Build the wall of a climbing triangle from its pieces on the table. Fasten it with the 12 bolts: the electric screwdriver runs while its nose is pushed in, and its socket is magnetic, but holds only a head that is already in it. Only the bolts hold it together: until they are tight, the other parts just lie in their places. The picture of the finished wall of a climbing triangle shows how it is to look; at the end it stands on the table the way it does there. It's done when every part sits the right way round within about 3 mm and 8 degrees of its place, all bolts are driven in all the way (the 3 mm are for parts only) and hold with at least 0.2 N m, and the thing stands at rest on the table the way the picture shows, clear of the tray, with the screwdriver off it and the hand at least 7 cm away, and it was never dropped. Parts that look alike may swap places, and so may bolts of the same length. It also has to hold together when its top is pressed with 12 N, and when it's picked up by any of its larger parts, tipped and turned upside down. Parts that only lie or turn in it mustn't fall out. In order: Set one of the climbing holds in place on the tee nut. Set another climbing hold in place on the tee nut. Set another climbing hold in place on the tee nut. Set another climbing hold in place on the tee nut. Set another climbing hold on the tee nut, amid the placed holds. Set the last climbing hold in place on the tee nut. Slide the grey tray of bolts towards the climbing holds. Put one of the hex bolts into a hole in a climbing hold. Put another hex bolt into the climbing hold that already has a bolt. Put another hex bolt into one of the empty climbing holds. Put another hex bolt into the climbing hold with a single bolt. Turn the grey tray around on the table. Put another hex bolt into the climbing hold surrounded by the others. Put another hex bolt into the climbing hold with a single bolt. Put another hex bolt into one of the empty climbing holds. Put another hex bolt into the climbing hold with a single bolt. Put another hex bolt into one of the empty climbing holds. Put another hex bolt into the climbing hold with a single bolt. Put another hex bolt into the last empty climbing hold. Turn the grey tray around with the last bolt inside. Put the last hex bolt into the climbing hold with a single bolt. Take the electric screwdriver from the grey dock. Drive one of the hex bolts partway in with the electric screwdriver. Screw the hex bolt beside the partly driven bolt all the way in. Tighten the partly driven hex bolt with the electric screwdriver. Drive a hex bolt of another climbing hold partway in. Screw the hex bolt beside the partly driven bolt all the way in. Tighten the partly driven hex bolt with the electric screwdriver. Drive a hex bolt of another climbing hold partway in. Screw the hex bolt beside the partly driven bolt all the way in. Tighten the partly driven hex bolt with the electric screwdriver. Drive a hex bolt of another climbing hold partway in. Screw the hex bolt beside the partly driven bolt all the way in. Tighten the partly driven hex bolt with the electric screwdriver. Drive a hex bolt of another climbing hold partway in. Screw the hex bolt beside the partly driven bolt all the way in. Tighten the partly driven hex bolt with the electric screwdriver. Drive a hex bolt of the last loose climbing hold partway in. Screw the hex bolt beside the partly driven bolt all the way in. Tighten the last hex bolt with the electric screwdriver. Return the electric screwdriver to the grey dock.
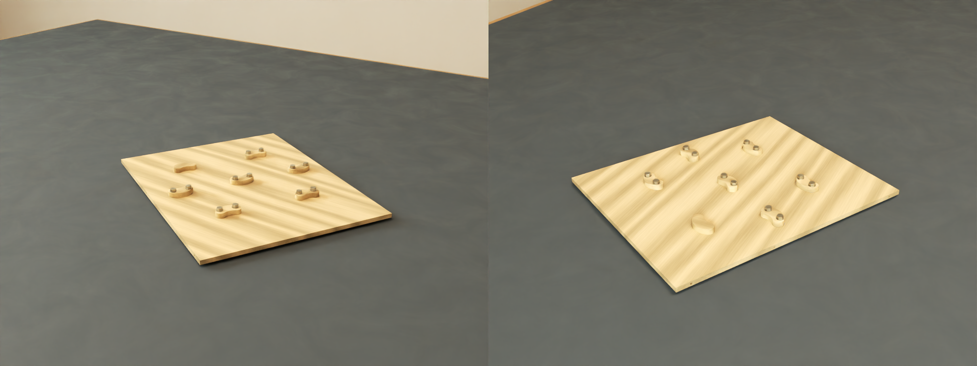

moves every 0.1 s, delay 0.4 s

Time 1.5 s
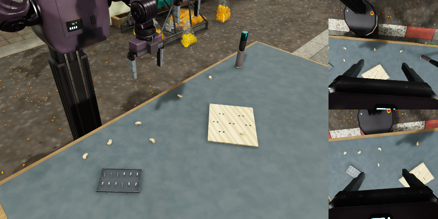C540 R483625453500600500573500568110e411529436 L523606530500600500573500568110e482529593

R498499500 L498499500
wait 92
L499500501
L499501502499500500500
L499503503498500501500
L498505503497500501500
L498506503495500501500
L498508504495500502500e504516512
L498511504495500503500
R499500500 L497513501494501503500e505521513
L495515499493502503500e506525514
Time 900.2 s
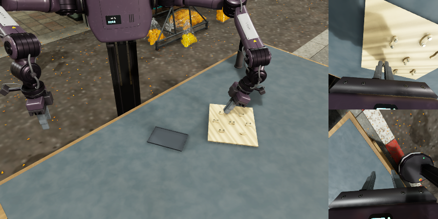C540 R393660422500600500477500597044e347569477 L567690473457591501506503400006e574591536

L499501501
hold
hold
hold
hold
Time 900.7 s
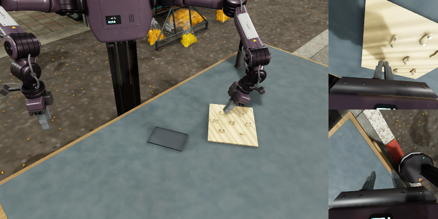C540 R393660422500600500477500597044e347569477 L567690473458591500506503400006e574591537

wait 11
L500498501
L500497501
hold
L499499502
hold
L499500502
L499501502
L499501501
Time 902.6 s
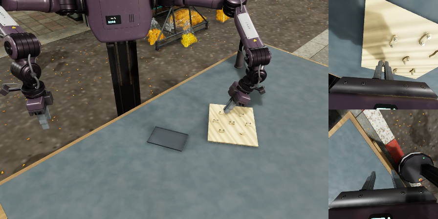C540 R393660422500600500477500597044e347569477 L567690473458591500506503400006e574591536

hold
hold
hold
hold
hold
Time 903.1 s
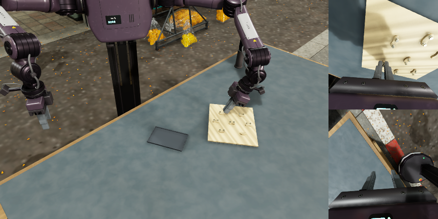C540 R393660422500600500477500597044e347569477 L567690473457591500506503400006e574591537

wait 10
L499497501
L499496501
hold
L498499500
L499501500
hold
L499501501
hold
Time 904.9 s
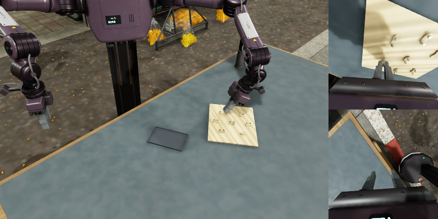C540 R393660422500600500477500597044e347569477 L567689473458591500506503400006e574591537

hold
hold
hold
hold
hold
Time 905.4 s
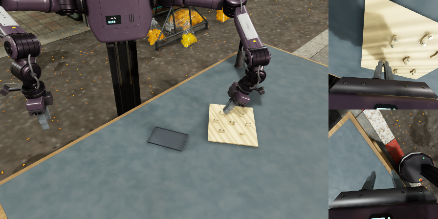C540 R393660422500600500477500597044e347569477 L566690473457591500506503400006e574592536

hold
hold
hold
hold
hold
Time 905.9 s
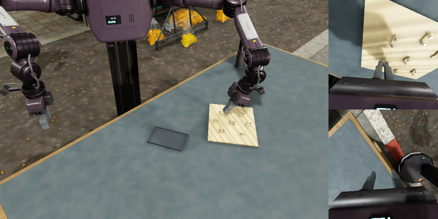C540 R393660422500600500477500597044e347569477 L566690473458591500506503400006e574592536

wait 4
L499498502
L499497502
L499497501
hold
hold
L499501501
hold
L500501501
hold
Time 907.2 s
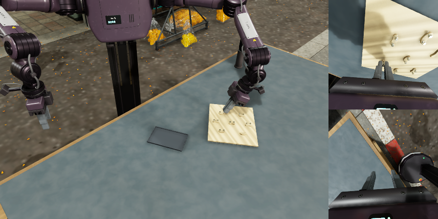C540 R393660422500600500477500597044e347569477 L566690473458591500506503400006e574591537

hold
hold
hold
hold
hold
hold
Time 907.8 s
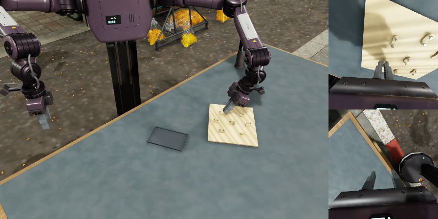C540 R393660422500600500477500597044e347569477 L566690473457591500506503400006e574592537

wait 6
L499498501
L500497501
hold
L500499502
hold
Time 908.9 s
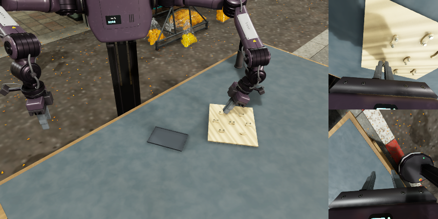C540 R393660422500600500477500597044e347569477 L566690473457591500506503400006e574592537

L500501501
L499502501
hold
L499501501
hold
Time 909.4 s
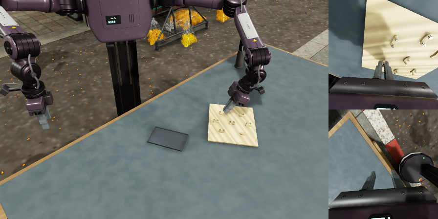C540 R393660422500600500477500597044e347569477 L567690473458591500506503400006e574591537

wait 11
L499500501
L499494501
L499487501
L496478500498502499500
L492474499495504499500
L485480496491508499500
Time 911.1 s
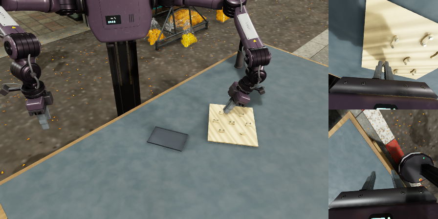C540 R393660422500600500477500597044e347569477 L567690473457590500506503400006e574592537

L479489494487512498500
L474495491484515496500
L470498489481516495500
L468499489481517495500
L469499489481517494500
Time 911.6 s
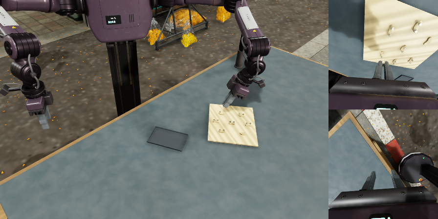C540 R393660422500600500477500597044e347569477 L563680472459591496499495400006e576588543

L470499488481517493500
L469500488481517492500
L469500489481517491500
L469500489482517491500
L469500489482516490500e499500494
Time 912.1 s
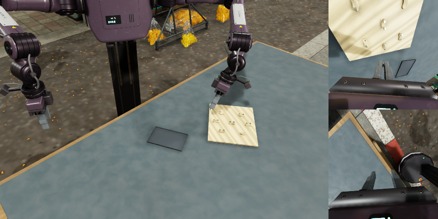C540 R393660422500600500477500597044e347569477 L548679466464590477467465412006e577589552

L469499489482516489500
L470498490482515488500
L471499491483515487500
L470498490483515486500
L469499489483515486500
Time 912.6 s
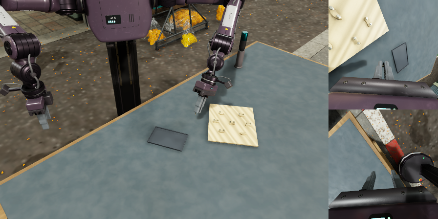C540 R393660422500600500477500597044e347569476 L531680459468585458435448444006e577590553

L470499488483514485500
L471499488483513484500e494508476
L470498489484513484500
L470498490484512483500
L472499492486511484500
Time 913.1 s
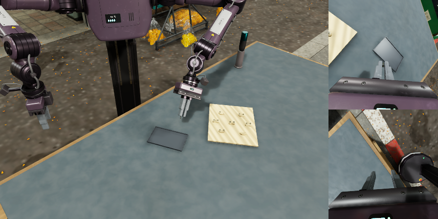C540 R393660422500600500477500597044e347568476 L514679453474576440412456483006e576593547

L476499493488509486500
L482505495490507489500
L487513498493505492500
L494518499
L498519499e492509488
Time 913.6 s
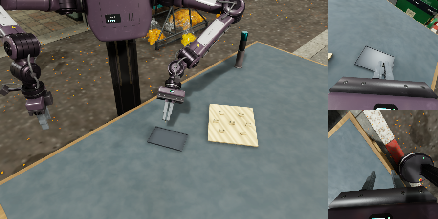C540 R392660422500600500477500597044e347568476 L497679446480562424402489517006e571600532

L500518500
L499514501
L500510502
L500507502
hold
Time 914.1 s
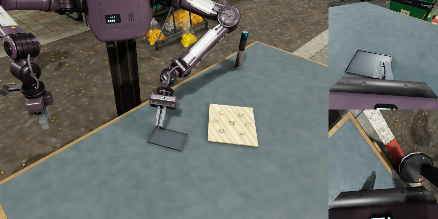C540 R392660422500600500477500597044e347569477 L492686444481557420403500523006e567605526

hold
hold
hold
hold
hold
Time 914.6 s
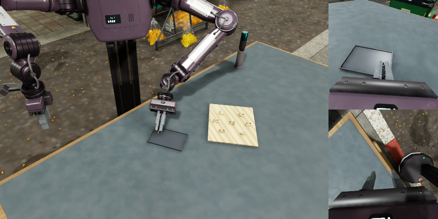C540 R392660422500600500477500597044e347569477 L492692444481557420403500523006e565608524

hold
hold
hold
L500500501499500500507
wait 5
L500498501
L500495501
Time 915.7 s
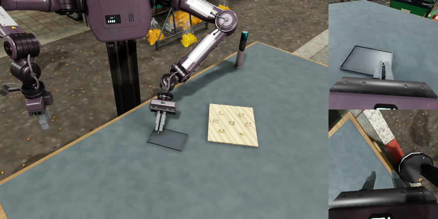C540 R392660422500600500477500597044e347569477 L492692444481557420403500523009e565608524

L501492501
L501491501
L501493500
L501496500
hold
hold
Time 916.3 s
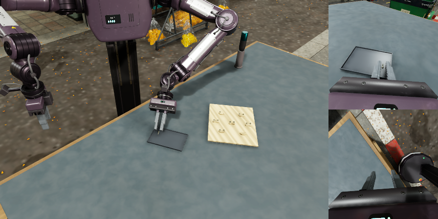C540 R392660422500600500477500597044e347569477 L492690444481557420403500523013e566607525

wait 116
L500499501
L500498501498501500500
L500499501496503501500
L500501502495503501500
L500502502495502501500e499509504
L500504501
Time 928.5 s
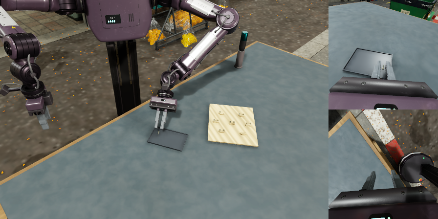C540 R392660422500600500477500597044e347569477 L492688444481556420403500523013e566606526

L501505501e498508503
L499503501
hold
hold
hold
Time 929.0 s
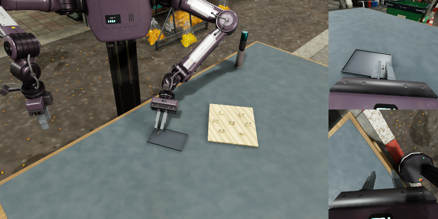C540 R393660422500600500477500597044e347569477 L492690444477551417404500526013e566610527

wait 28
L501501501
L501503501499501500500
L500505501
L499505501
L498504501
L499502501
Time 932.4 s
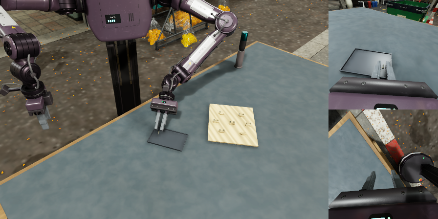C540 R392660422500600500477500597044e347568476 L492690444477551417404500526013e566611528

hold
hold
hold
hold
hold
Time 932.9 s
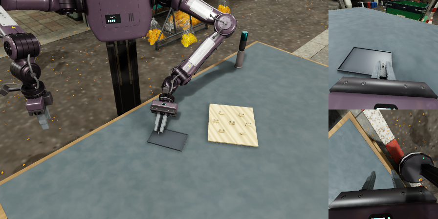C540 R392660422500600500477500597044e347568476 L492693444477550417404500527013e565612527

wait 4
L500500502
hold
hold
L501500501500500500497
hold
L500500501500500500497
L500500500500500500497
hold
L500500501
hold
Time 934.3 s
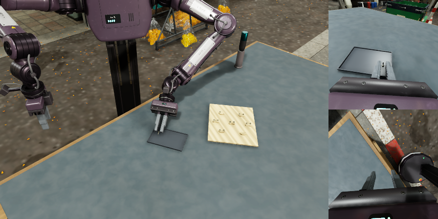C540 R392660422500600500477500597044e347568476 L492693444476550417404500527010e565612527

hold
L500500501500500500497
hold
hold
hold
hold
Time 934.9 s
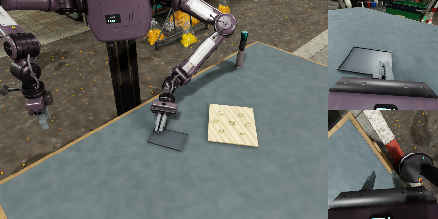C540 R392660422500600500477500597044e347568476 L492693444476550417404500527007e565612527

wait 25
L501497501
L501492501
L501481501
L502470502501500501500
L507469503503498504500
L513477505507496507500
L520487508511494510500
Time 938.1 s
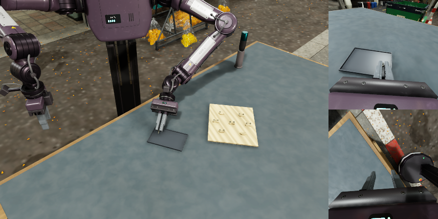C540 R393660422500600500477500597044e347568476 L492691444476550417404500527006e566611528

L527495511514492513500
L530500512516490515500
L531502512517489515500
L531503512518489514500
L531502512518488514500
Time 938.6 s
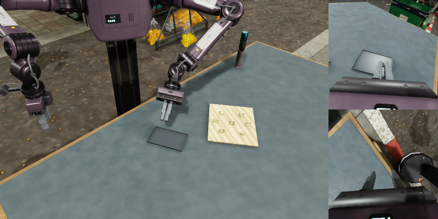C540 R392660422500600500477500597044e347568476 L499679447475557422403485519006e572602537

L530501512518487513500
L531500512518486512500
L531501511518486512500
L531501511518486511500e501492501
L532501511518485510500
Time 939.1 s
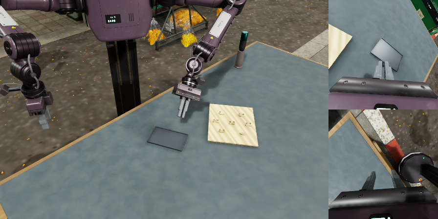C540 R393660422500600500477500597044e347568476 L516680453473573438411457489006e576594550

L531501512518485509500
L529501513518484508500
L529500513519484507500
L529499513519484506500
L530498513518484506500
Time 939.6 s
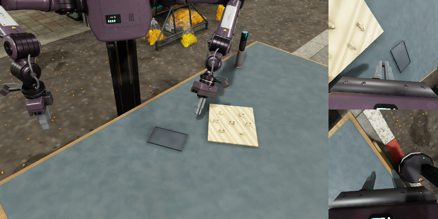C540 R393660422500600500477500597044e347569476 L534681459470585457430450449006e577590554

L531498513518484505500
L530499512519484504500
L528499511518484503500
L525500511517485501500e496496477
L521503510514487500500
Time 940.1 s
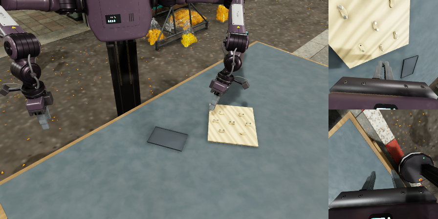C540 R393660422500600500477500597044e347569476 L552681467468593481460469414006e577589551

L517507508511490500500
L511511506507494500500
L505512503503497500500
L500508502501499500500
L499503501
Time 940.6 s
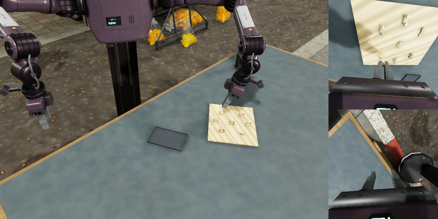C540 R393660422500600500477500597044e347570477 L565682472467594498485493401006e576588543

hold
hold
hold
hold
hold
hold
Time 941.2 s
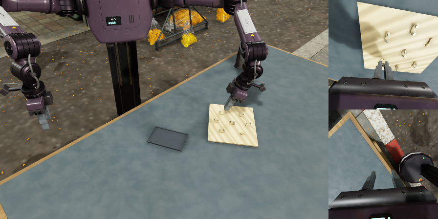C540 R393660422500600500477500597044e347570477 L567686473467594502489498401006e575590539

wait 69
L499501501
L499504501
L499506501
L499507501
L499505500
L499503500
L499502501
L499502502
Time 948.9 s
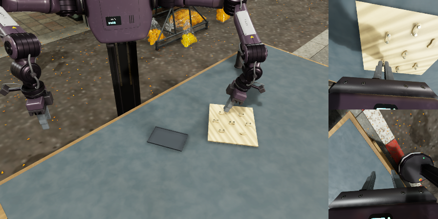C540 R393660422500600500477500597044e347570477 L567688473467594502489498401006e574590538

hold
hold
L500499501
hold
hold
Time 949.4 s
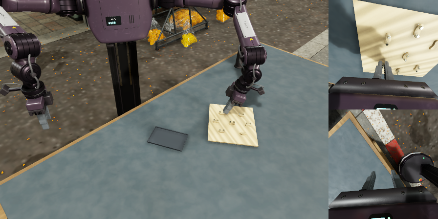C540 R393660422500600500477500597044e347570477 L567691473467594502489498401006e574591538

hold
hold
hold
hold
hold
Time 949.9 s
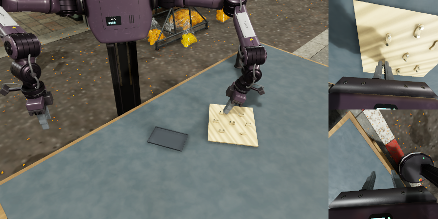C540 R393660422500600500477500597044e347570477 L567691473467594502489498401006e574591538

L499500501
L500501501
L500502501
hold
L499501501
L500501501
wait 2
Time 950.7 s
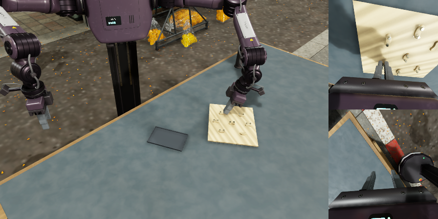C540 R393660422500600500477500597044e347570477 L567691473467594502489498401006e574592537

hold
hold
hold
hold
hold
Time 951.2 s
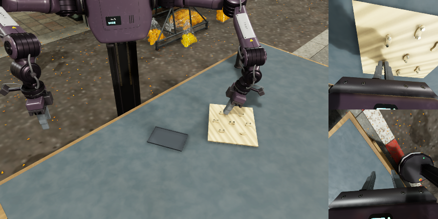C540 R393660422500600500477500597044e347570477 L567692473466594502489498401006e574592537

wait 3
L499500501
L499499501
L499498501
L499498500
L498499500
hold
L499500501
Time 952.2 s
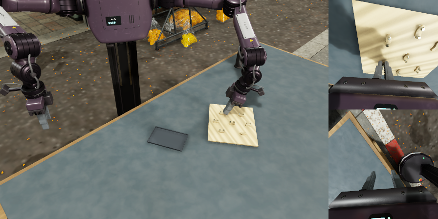C540 R393660422500600500477500597044e347570477 L567692473466594502489498401006e574592537

hold
L500501501
hold
hold
hold
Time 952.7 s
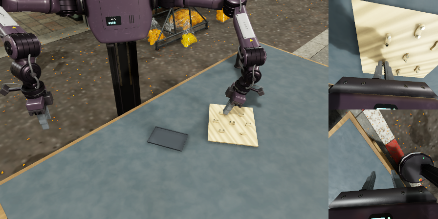C540 R393660422500600500477500597044e347570477 L567692473467594502489498401006e574592537

hold
hold
hold
hold
hold
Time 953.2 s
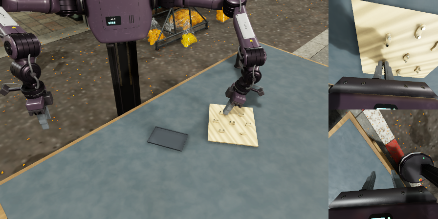C540 R393660422500600500477500597044e347570477 L567692473466594502488498401006e574592537

hold
hold
hold
hold
hold
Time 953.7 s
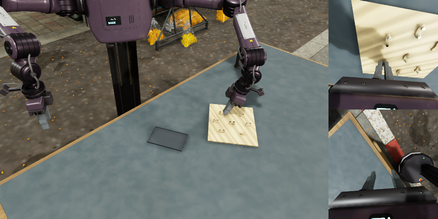C540 R393660422500600500477500597044e347570477 L567692473466594502488498401006e574592537

hold
hold
hold
L499500500500500500507
hold
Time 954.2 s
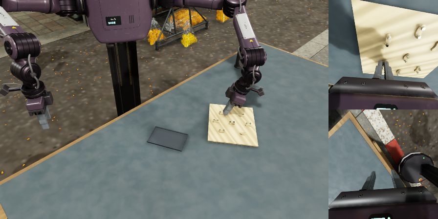C540 R393660422500600500477500597044e347570477 L567692473466594502488498401006e574592537

hold
hold
hold
hold
L500496502
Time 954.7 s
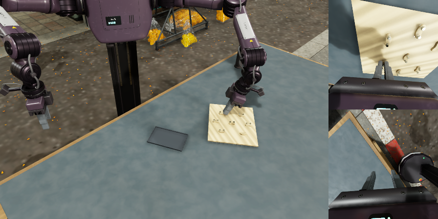C540 R393660422500600500477500597044e347570477 L567692473466594502489498401006e574592537

L500490501
L498482500499501499500
L493475499499504498500
L482474496497508498500
L468481491495515496500
